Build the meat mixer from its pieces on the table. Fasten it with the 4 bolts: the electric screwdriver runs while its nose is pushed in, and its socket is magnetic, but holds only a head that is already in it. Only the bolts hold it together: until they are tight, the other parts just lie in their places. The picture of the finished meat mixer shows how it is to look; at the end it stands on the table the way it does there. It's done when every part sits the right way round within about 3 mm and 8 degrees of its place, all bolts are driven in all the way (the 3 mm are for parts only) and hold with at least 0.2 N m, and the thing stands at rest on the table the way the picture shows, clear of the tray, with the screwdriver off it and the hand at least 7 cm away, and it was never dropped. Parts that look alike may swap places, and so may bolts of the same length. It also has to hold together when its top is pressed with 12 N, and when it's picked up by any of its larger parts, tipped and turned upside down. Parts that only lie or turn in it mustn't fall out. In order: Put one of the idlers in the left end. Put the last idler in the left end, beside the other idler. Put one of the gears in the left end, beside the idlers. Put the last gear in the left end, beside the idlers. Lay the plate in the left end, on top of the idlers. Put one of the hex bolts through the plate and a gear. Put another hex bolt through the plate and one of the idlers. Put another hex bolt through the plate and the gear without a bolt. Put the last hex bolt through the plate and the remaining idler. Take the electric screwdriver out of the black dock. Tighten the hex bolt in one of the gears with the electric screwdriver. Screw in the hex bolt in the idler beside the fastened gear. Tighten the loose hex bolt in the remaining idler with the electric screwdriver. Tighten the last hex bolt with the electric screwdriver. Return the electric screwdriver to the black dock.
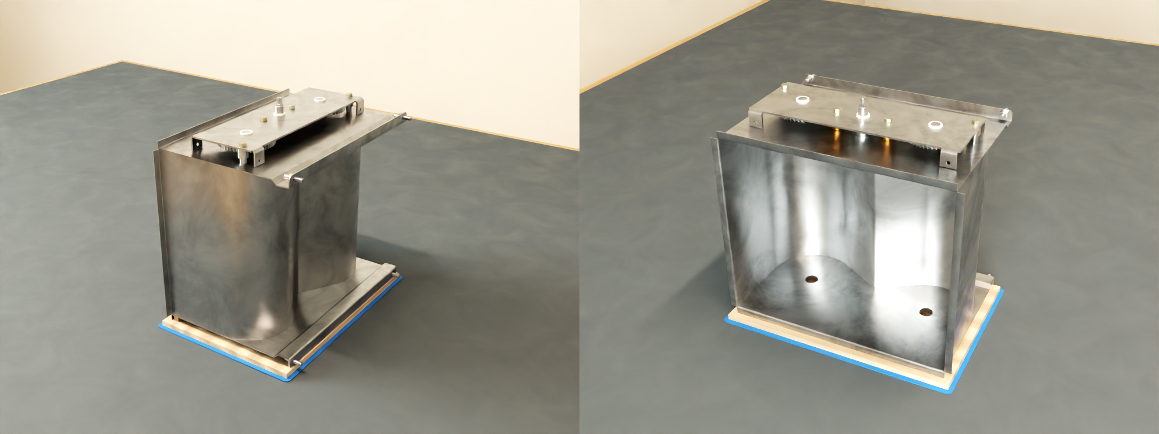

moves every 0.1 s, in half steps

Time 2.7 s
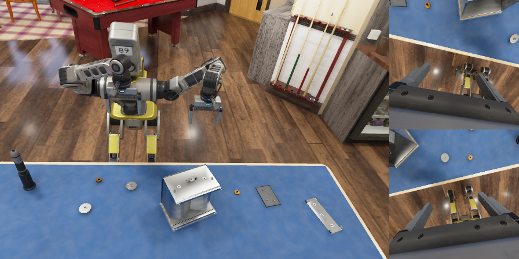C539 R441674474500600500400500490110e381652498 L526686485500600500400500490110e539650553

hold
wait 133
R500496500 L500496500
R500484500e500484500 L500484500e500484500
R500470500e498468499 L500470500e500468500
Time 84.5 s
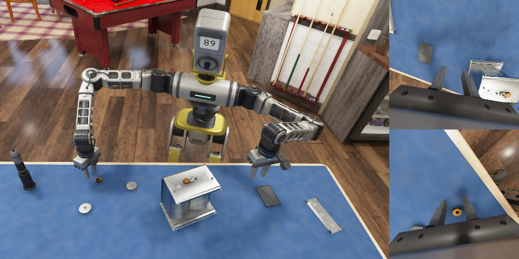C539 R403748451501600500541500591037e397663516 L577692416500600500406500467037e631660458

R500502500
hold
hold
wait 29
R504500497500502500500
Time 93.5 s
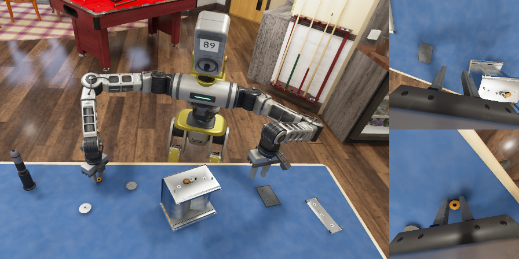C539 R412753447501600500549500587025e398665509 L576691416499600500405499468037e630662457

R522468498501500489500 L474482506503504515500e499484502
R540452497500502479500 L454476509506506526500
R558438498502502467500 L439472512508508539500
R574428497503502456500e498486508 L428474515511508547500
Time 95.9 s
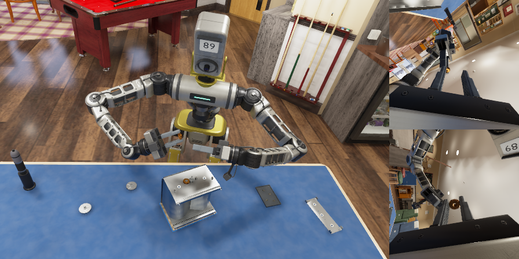C539 R503668441586450502453421539025e408679491 L514672428402501517487430430037e625691458

R542460494522500469500
R530474496514500478500
R515484497508502489500
hold
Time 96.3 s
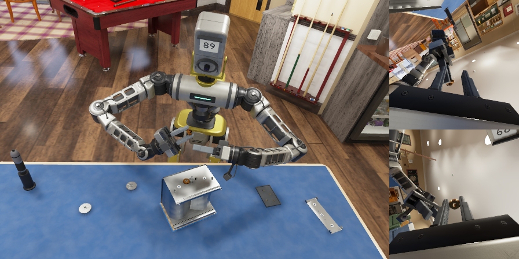C539 R510662440576436494440426530025e412685487 L514672428402501517487430430037e625691458

R500498500500500500500
hold
hold
hold
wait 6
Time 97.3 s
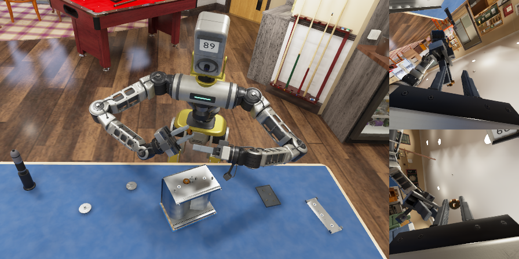C539 R510662440576436494440426530025e412685487 L514672428402501517487430430037e625691458

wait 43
R500504500500498500500 L505500498
R501508498501494503500 L515500497
R502514496503486506500 L533500493
R505518496506474510500 L557500488
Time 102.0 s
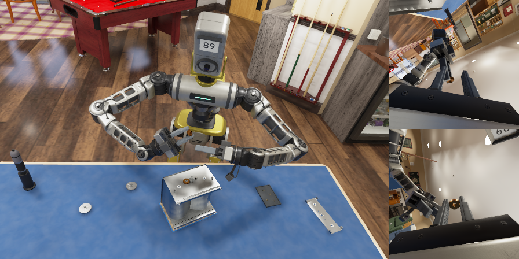C539 R510663439578437498440424526025e412684486 L517672428402501517487430430037e627691460

R506522497509466516500 L579500484e540488536
R511524497512458525500 L595500481
R513524498513456530500 L598500483
R512524495514456533500 L591500484
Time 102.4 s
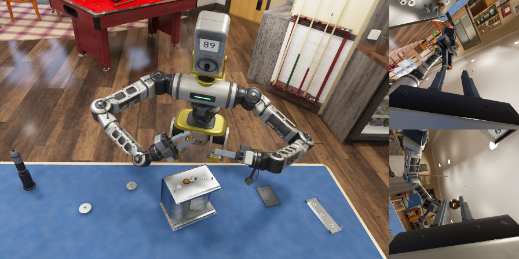C539 R512668439585450517449414503025e416677479 L536672424401501517487430430037e636689468

R512522495515458535500 L573498488
R512522495515462540500e534450464 L548498492
R512524495515466543500 L527500497
R512524495514470544500 L511500497
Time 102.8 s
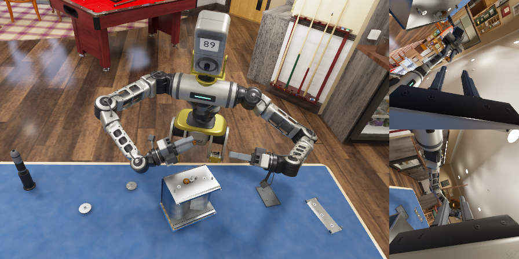C539 R515673438588472537477404482025e423668472 L547672422401501517487430430037e640686472

R512524495512474548500
R510524494513478551500e541446475
R510524494512482552500 L499500502
R511524492511486554500
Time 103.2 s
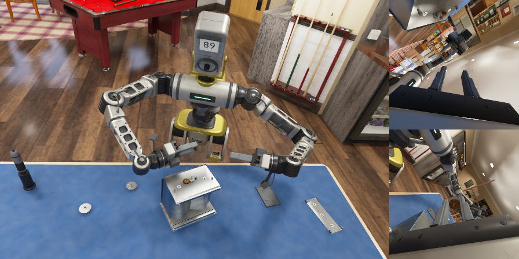C539 R517679436586500551516406472025e432657466 L548672422402501517487430430037e639687472

R509524491510490553500
R508526490509494555500
R508526490506498556500
R508524490504502555500
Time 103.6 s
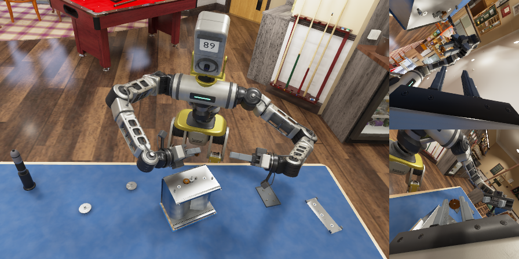C539 R519684435577530556554422468025e441648463 L548672422402501517487430430037e640687472

R508524490503506557500
R506524489501510556500e535466499
R505522487500512555500e530472500 Le502494501
R503522486496516553500e529470502
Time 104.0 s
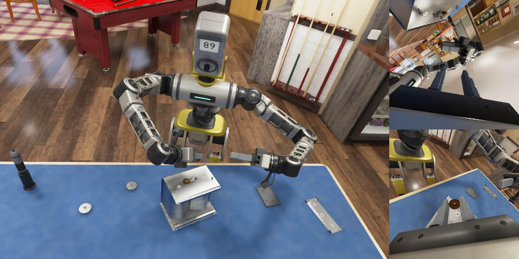C539 R520689432563558552578450462025e449640463 L548672422402501517487430430037e640687472

R505522487493520553500e531466506
R504522489492524552500e530468507
R503520486489526549500
R501520485486528547500e537462511
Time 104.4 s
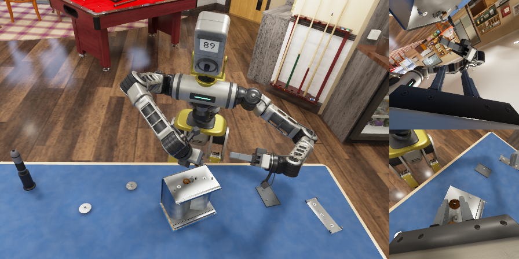C539 R521694429544581539584479450025e456633465 L548672422402501517487430430037e640687472

R501520485484530546500e533468511
R501520485483532543500
R501518485481532540500e536470513
R501518487477534538500e537470516
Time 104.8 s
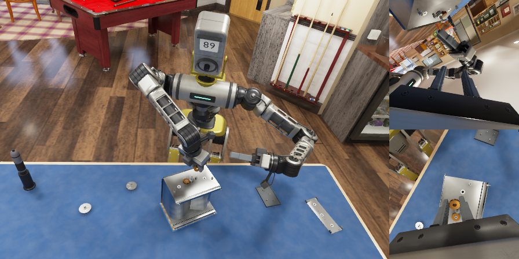C539 R521698426522595521574498433025e463626467 L548672422402501517487430430037e640686472

R501518487475534534500e534476512 L500500500
R500520488477530529500
R503518490482522520500e528494504
R502516492489514512500
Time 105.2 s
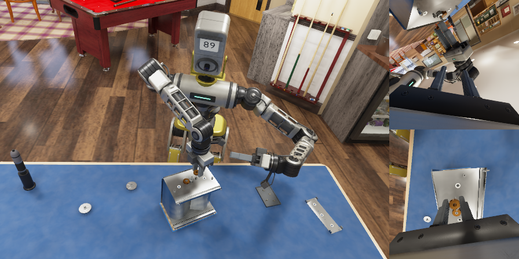C539 R521702424503600502559500419025e471622469 L548672422402501517487430430037e640686472

R502510496494506506500
R501504498e501504498
hold
hold
